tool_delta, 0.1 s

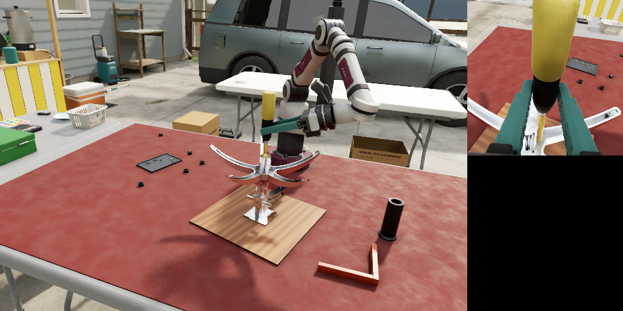R 98 289 844, -90 33 29, 31 -1 95, 29. Camera 557, 1 40 92, 100 -3 0

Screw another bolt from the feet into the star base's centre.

R505501499500500501471
